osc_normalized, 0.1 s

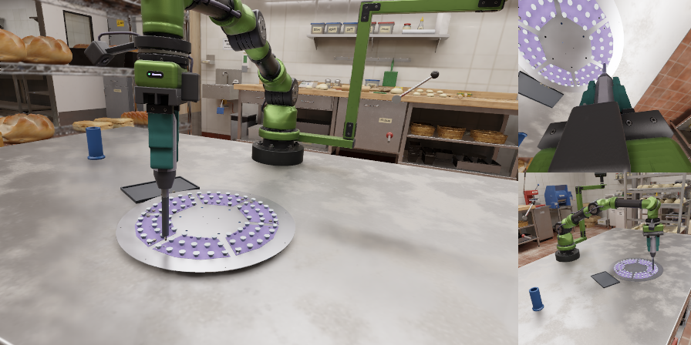R 601 40 148, 5 1 -100, 88 47 5, 30. Camera 933 319 263, -88 -36 -30, -39 92 5

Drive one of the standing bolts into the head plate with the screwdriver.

[0.004, -0.004, -0.015, 0.000, 0.000, 0.000, 0.99]
